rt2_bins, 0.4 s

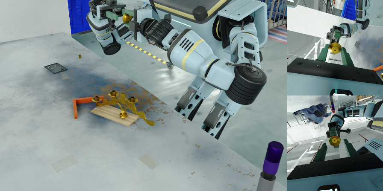R 414 -33 1133, 0 100 0, -100 0 0, 55. L 414 9 1132, 0 -100 1, -1 -1 -100, 40. Base. Camera 1000 1012 1442, -48 -73 -48, -84 54 1

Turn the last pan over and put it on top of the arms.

0 129 138 128 126 127 128 127 128 128 128 128 128 128 185 128 128 128
